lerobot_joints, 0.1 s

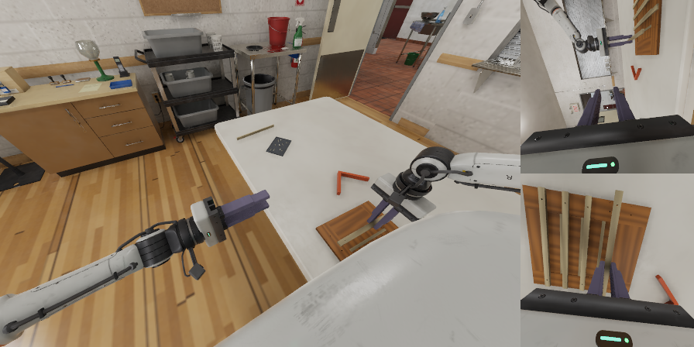R joints 70 114 -100 124 -100 62 103, 211 -498 73, 0 0 -100, 100 -3 0, 13. L joints 61 28 -97 101 19 18 -50, 369 -169 217, 0 -100 -1, -1 1 -100, 30. Torso joints 378. Base. Head -28 46. Camera 140 -38 588, 61 -33 -72, -47 -88 0
{"right_j1.pos": 70.4, "right_j2.pos": 113.7, "right_j3.pos": -100.4, "right_j4.pos": 123.8, "right_j5.pos": -99.8, "right_j6.pos": 62.0, "right_j7.pos": 103.5, "right_grip.pos": 10, "left_j1.pos": 60.6, "left_j2.pos": 27.9, "left_j3.pos": -96.9, "left_j4.pos": 101.0, "left_j5.pos": 19.0, "left_j6.pos": 17.6, "left_j7.pos": -50.3, "left_grip.pos": 24, "t1.pos": 378.0, "forward.pos": 0.0, "left.pos": 0.0, "turn_left.pos": 0.0, "pan.pos": -28.0, "tilt.pos": 46.0}

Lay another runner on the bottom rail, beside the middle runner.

{"right_j1.pos": 70.3, "right_j2.pos": 113.5, "right_j3.pos": -100.3, "right_j4.pos": 123.6, "right_j5.pos": -99.6, "right_j6.pos": 62.1, "right_j7.pos": 103.3, "right_grip.pos": 0, "left_j1.pos": 60.6, "left_j2.pos": 27.7, "left_j3.pos": -96.9, "left_j4.pos": 100.8, "left_j5.pos": 19.0, "left_j6.pos": 17.7, "left_j7.pos": -50.2, "left_grip.pos": 24, "t1.pos": 378.0, "forward.pos": -13.4, "left.pos": 0.0, "turn_left.pos": 0.0, "pan.pos": -28.0, "tilt.pos": 46.0}
